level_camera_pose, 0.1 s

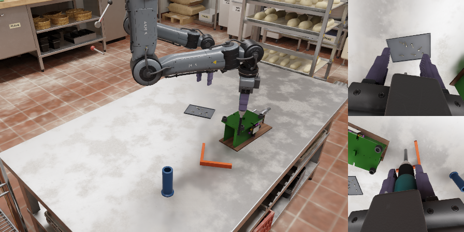R 266 574 999, 0 100 0, -21 0 -98, 34. L 166 699 1461, 0 100 0, 75 0 -66, 57. Base. Camera 1616, 1 53 85, 100 -1 0
R567644500500600500479500402034 L541675615500600500575500434057 B500500500

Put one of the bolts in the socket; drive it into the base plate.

R566643500500600500479500402025 L537681607500600500570500429090
